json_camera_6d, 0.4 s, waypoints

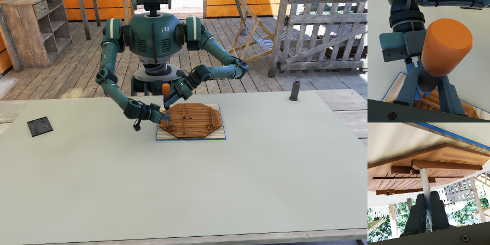R -81 -27 1335, 64 12 76, -67 -41 62, 9. L -78 -94 1294, -78 61 16, -25 -53 81, 29. Base. Camera 793, -1 -83 -55
{"right": {"position": [-0.081, -0.027, 1.335], "rotation": [-0.382, 0.906, 0.183, -0.668, -0.407, 0.623], "gripper": 0.009}, "left": {"position": [-0.078, -0.094, 1.294], "rotation": [-0.574, -0.592, -0.566, -0.251, -0.531, 0.809], "gripper": 0.029}, "base": [0.000, 0.000, 0.000]}

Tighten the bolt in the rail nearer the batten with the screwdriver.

{"right": {"position": [-0.081, -0.027, 1.335], "rotation": [-0.377, 0.909, 0.175, -0.671, -0.399, 0.625], "gripper": 0.000}, "left": {"position": [-0.076, -0.092, 1.292], "rotation": [-0.599, -0.679, -0.424, 0.035, -0.551, 0.834], "gripper": 0.000}, "base": [0.000, 0.000, 0.000]}
